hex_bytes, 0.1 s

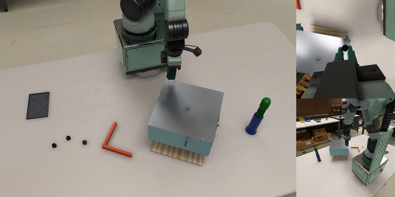R 96 842 790, 0 100 0, -6 0 100, 18. Camera 1085, 0 78 62, 100 0 0

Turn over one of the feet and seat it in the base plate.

8007FA82D800800800D5E
